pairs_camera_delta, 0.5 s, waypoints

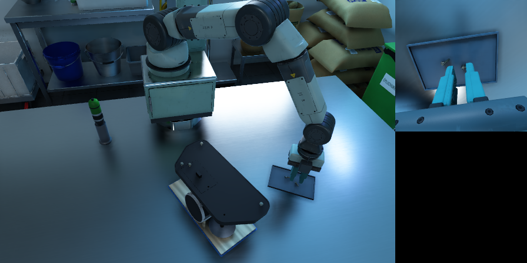R 328 150 888, -2 72 69, 95 22 -21, 19. Camera 1517, 2 -72 -69

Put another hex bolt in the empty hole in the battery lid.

position x=+1 y=-6 z=+3 rotation rx=+0.5 ry=-23.7 rz=-22.8 grip=-1
